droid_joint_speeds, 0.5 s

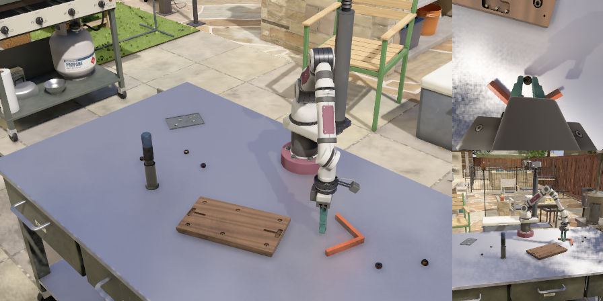R joints -47 43 104 -10 39 97, 277 299 32, 0 1 -100, -87 -50 -1, 18. Camera 1370 1070 1114, -58 -63 -52, -72 69 -3

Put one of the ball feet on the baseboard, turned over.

[0.40, -0.29, 0.29, 0.00, 0.00, -0.41, 1.00]
